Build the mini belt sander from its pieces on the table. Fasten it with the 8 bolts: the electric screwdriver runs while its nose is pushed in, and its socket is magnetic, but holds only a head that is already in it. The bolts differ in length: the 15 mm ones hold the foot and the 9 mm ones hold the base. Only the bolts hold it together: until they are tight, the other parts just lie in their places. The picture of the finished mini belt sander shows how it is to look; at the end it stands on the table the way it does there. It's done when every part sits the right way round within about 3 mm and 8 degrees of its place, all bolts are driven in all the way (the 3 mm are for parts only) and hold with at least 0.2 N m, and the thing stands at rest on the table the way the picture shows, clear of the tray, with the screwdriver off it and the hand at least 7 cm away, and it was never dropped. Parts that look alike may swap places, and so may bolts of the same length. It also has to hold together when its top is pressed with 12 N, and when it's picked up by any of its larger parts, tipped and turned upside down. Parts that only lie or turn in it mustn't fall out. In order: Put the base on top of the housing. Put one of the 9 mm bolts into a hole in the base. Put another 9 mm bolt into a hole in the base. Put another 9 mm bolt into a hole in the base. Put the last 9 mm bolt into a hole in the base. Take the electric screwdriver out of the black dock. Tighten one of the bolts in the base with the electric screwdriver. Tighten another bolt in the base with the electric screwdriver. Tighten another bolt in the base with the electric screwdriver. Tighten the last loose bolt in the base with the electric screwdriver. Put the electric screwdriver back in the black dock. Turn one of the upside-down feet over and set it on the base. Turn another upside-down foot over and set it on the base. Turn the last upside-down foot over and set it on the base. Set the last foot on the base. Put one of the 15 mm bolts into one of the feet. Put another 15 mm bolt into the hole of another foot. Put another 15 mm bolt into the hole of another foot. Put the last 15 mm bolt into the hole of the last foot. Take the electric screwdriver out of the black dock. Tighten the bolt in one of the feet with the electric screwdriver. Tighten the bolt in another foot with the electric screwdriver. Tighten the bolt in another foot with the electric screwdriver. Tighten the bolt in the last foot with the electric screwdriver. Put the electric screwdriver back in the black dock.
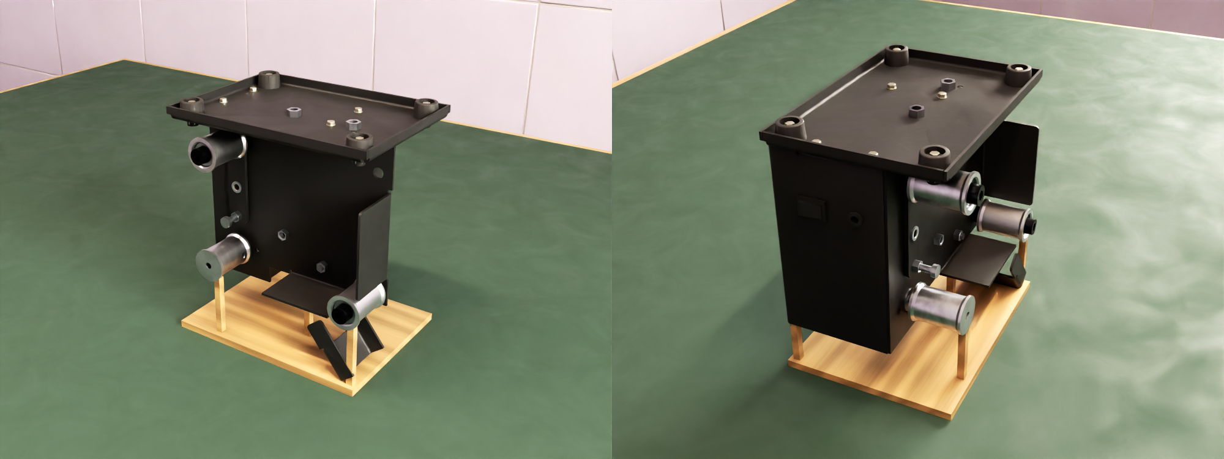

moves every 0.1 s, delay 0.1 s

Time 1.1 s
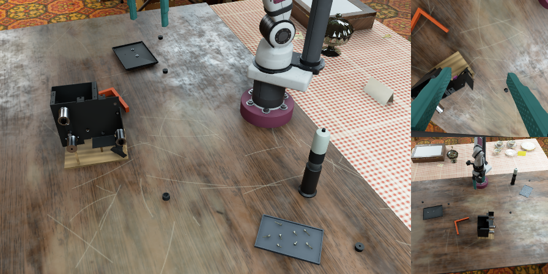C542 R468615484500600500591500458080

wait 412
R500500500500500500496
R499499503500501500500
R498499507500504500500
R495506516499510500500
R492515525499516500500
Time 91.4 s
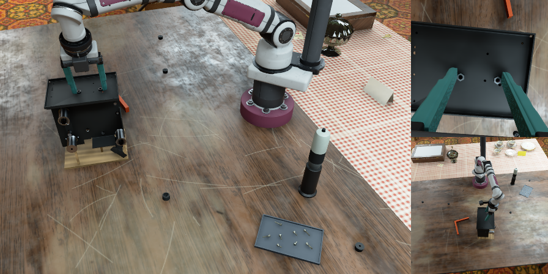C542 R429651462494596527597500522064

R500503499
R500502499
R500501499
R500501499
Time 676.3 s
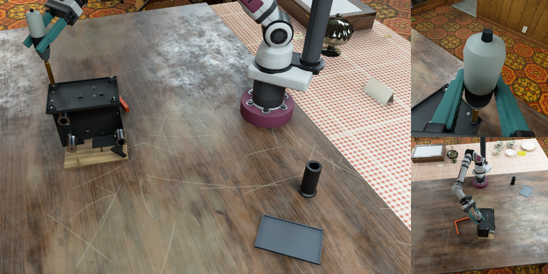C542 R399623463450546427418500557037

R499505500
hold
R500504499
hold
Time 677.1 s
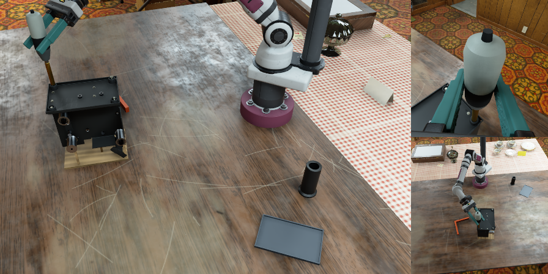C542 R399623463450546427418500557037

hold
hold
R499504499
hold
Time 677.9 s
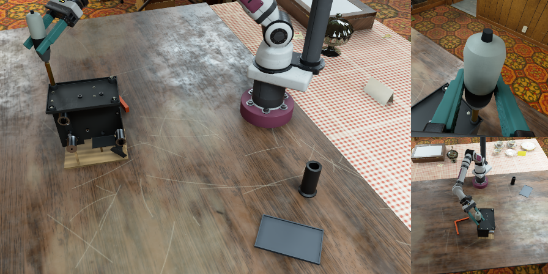C542 R399624463450547427418500557037

hold
R500503500
hold
R499503500
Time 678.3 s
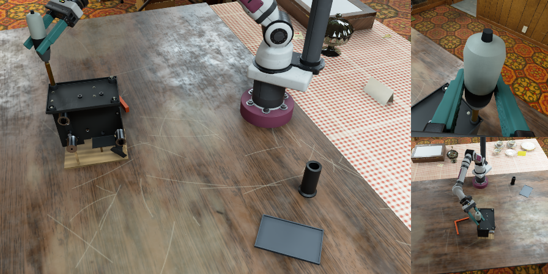C542 R399624463450546427418500557037

R499504500
hold
R500504500
hold
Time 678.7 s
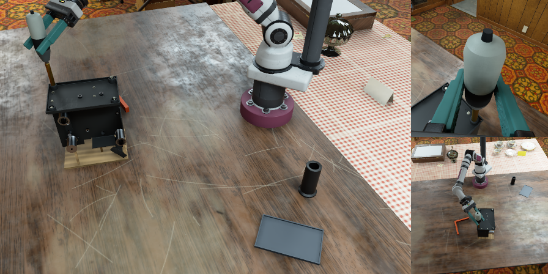C542 R399624463450546427418500557037

hold
hold
R499504500
hold
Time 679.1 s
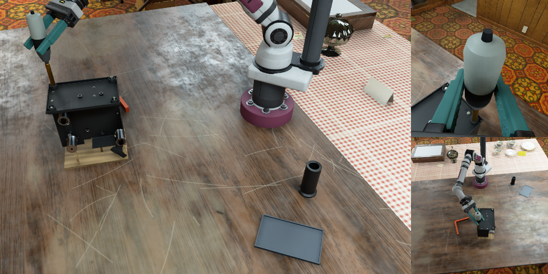C542 R399624463450546427418500557037

R500504500
hold
hold
hold
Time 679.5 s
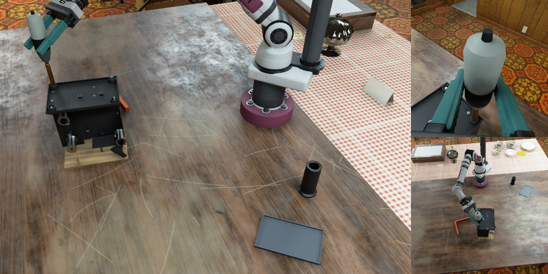C542 R399624463450546427418500557037

hold
hold
hold
hold
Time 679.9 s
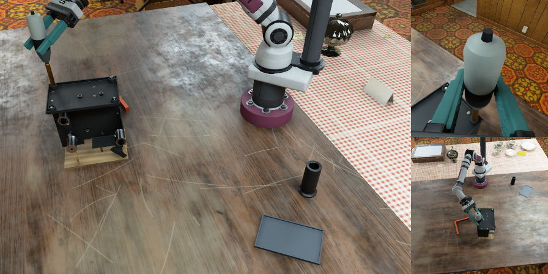C542 R399624463450546427418500557037

hold
hold
R500504500
hold
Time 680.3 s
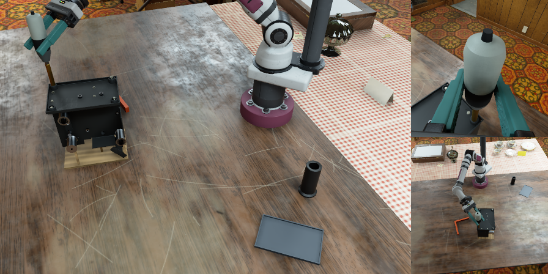C542 R399624463450546427418500557037

hold
hold
hold
R499503499
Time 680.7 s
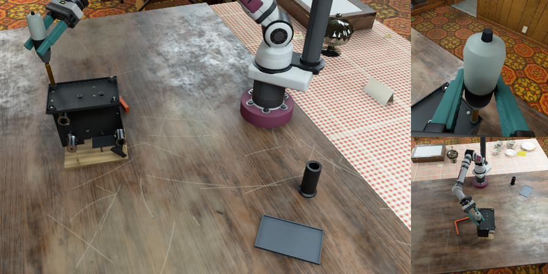C542 R399624463450546427418500557037

hold
hold
R500503500
hold
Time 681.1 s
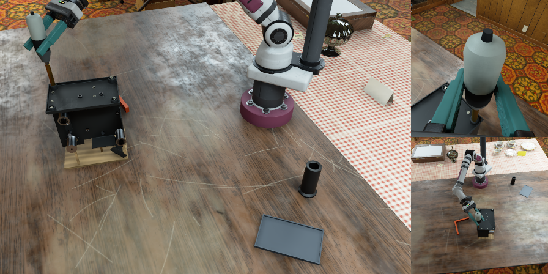C542 R399625463450547427418500557037

hold
hold
hold
R500503500
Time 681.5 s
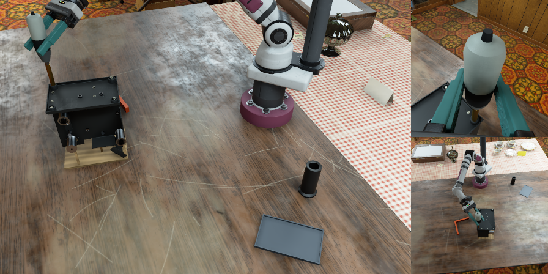C542 R399625463450546427417500556037

hold
hold
R500504499
hold
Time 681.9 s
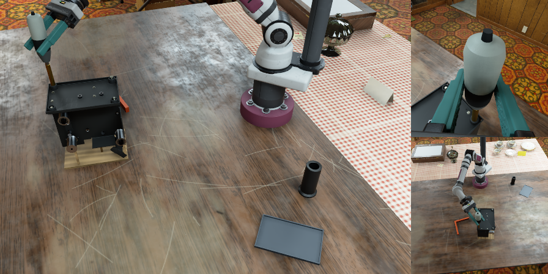C542 R399625463450546427418500557037

hold
hold
hold
hold
hold
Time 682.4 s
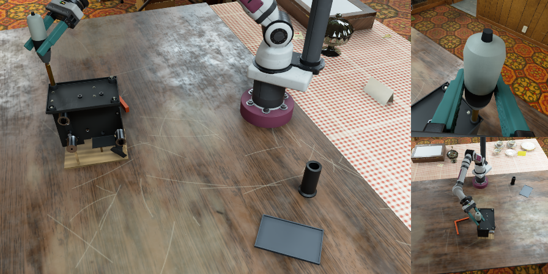C542 R399625463450546427417500557037

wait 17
R500502500
R500500500
R500499500
R500497500
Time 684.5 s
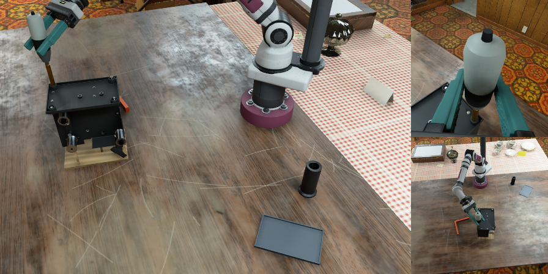C542 R399624463450546427418500557037

R500496500
R500495500
R501492500
R503489501
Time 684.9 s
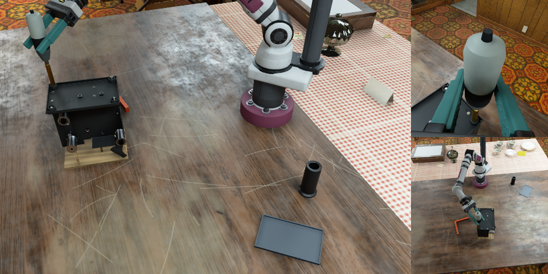C542 R399623463450547427418500557037

R508487501
R517490503
R528494505
R539496507
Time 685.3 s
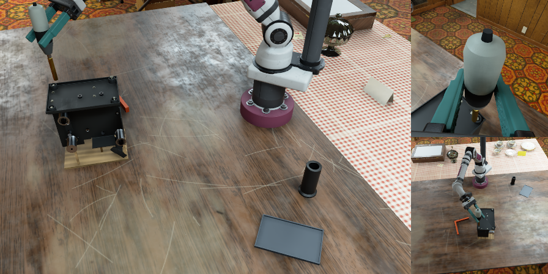C542 R403619464450546427418500557037

R546497509
R549498510
R546498510
R538498509
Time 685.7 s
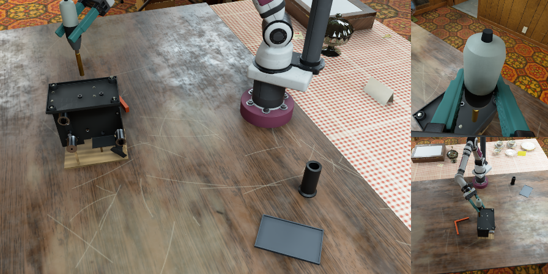C542 R421617468449546427418499557037

R528500507
R518503504
R510505502
hold
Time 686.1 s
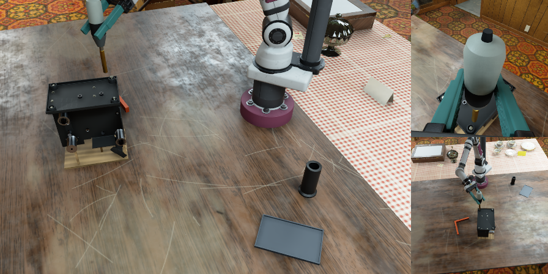C542 R434618470449546427418500557037

hold
hold
hold
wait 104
R502501502
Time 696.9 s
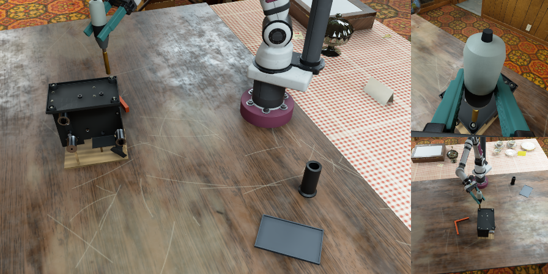C542 R435619471450547427418500557037

R504504505
R503504505
R502504502
R501504501
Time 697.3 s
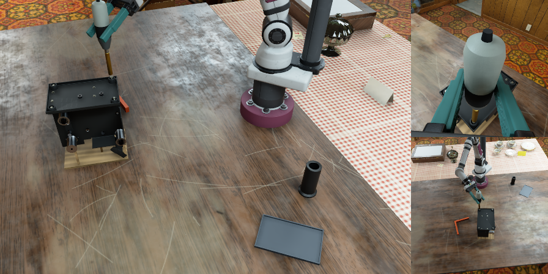C542 R436620472450546427417500556037

R500503501
R500502501
R500502501
hold
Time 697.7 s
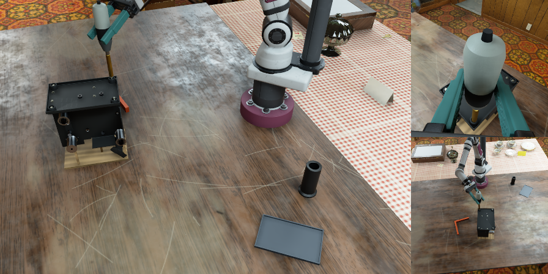C542 R436621472450546427418500557037

R500502500
hold
R500503500
R500502500
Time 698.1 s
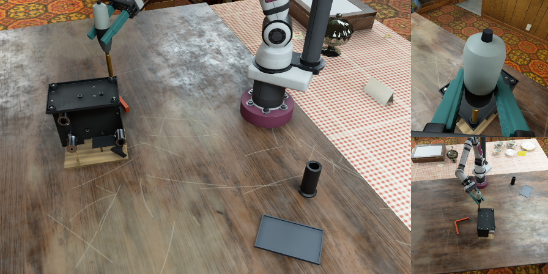C542 R436622472450546427418500557037

R500502499
R500502498
hold
hold
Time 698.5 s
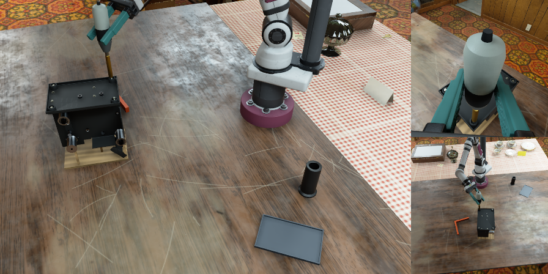C542 R436622472450546427418500557037

hold
hold
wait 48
R501501501
R501502501
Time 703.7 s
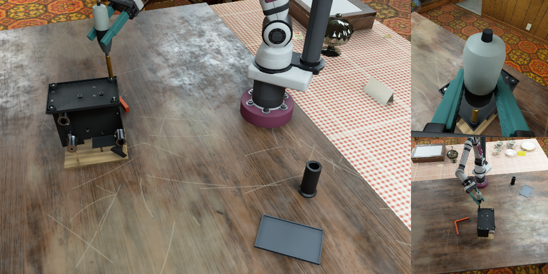C542 R436622472450546427417500556037

R500504500
R500505499
R500506499
hold
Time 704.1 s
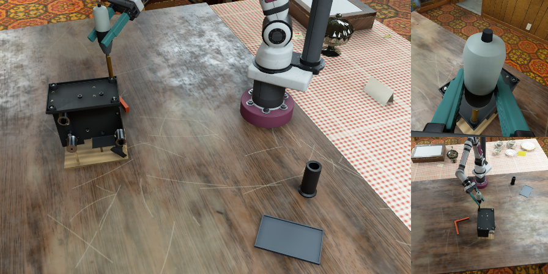C542 R436623472450546427418500557037

hold
hold
R499504499
hold
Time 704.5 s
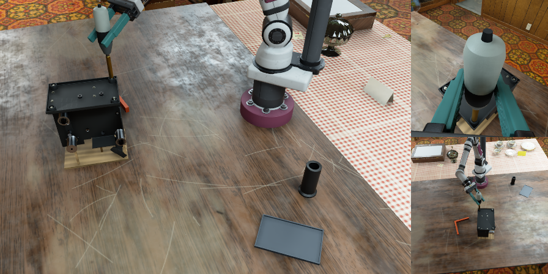C542 R436623472450547427418500557037

R500504499
hold
R501503499
hold
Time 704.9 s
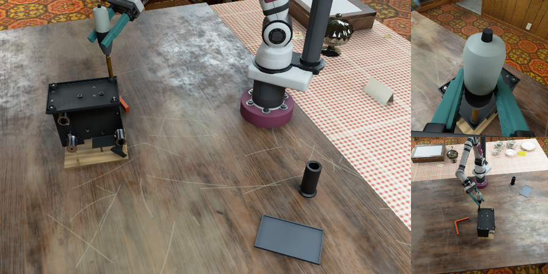C542 R436623472450547427418500557037

hold
R500504499
hold
hold
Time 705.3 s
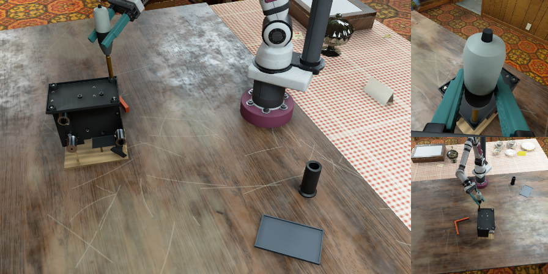C542 R436624472450547427418499557037

hold
hold
hold
hold
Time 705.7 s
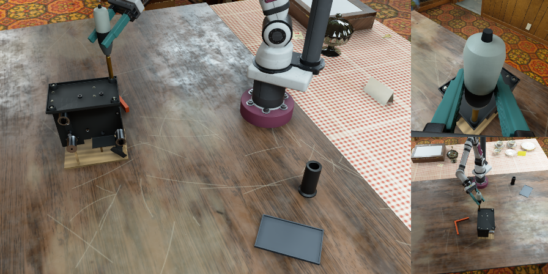C542 R436624472450547427417499557037

R501504500
R500504500
hold
hold
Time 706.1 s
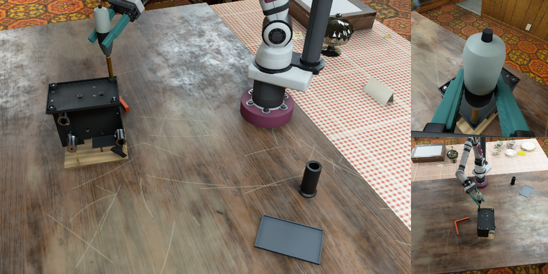C542 R436624472450546427417500556037

R500504499
hold
hold
hold
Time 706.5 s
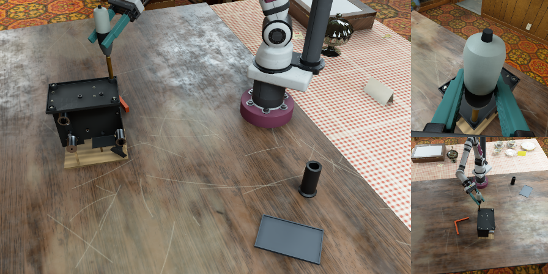C542 R436624472450546427418500557037

hold
hold
R500504500
hold
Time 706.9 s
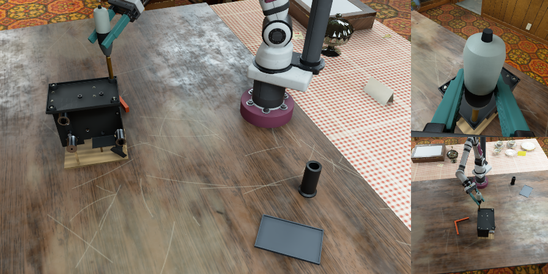C542 R436624472450546427417500556037

R500504499
hold
R499504499
hold
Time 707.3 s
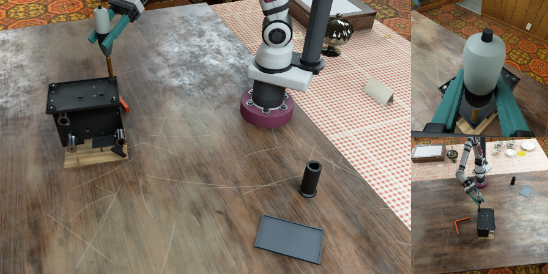C542 R436624472450547427418500557037

R499503499
hold
R500503499
hold
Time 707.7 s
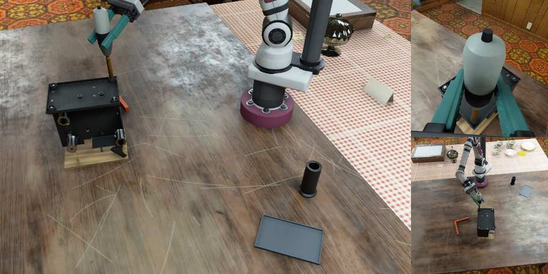C542 R436624472450547427417500557037

hold
hold
hold
hold
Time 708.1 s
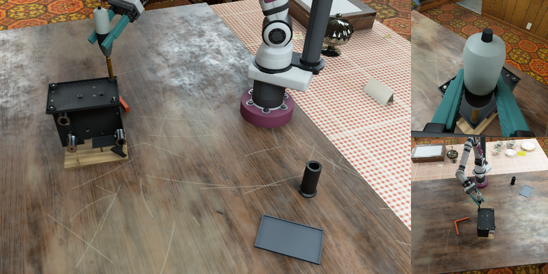C542 R436624472450547427417500556037

hold
hold
R500502500
hold
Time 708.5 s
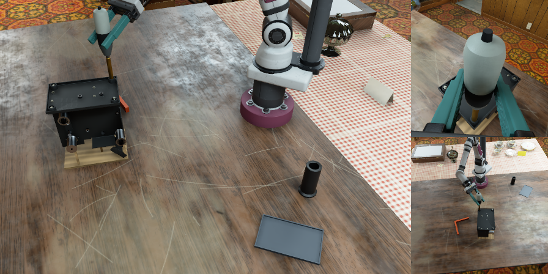C542 R436625472450547427417500556037

R500503500
hold
hold
hold
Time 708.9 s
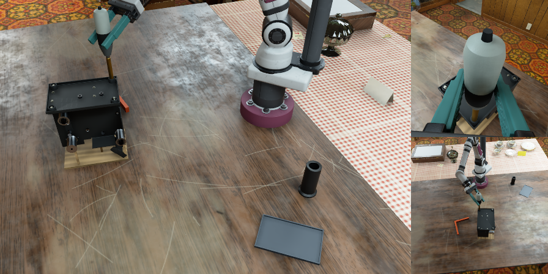C542 R436625472450546427418500557037

R500502499
hold
hold
R500502499
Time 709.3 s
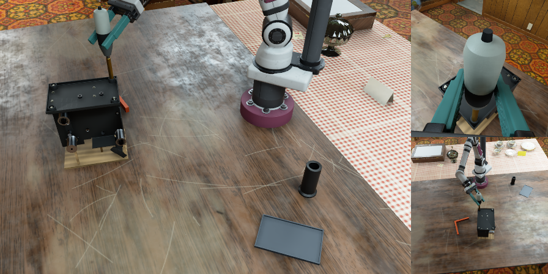C542 R436625472451547427417500556037

R500502499
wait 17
R500501499
R501499499
R501498500
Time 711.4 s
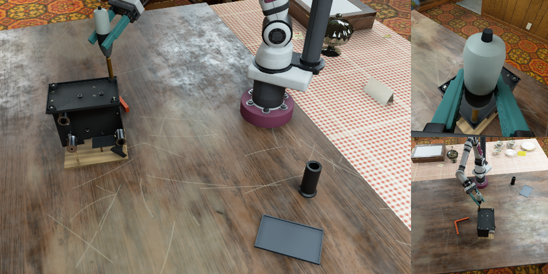C542 R436625472450547427418500557037

R501497500
R500495500
R500493500
R501490499
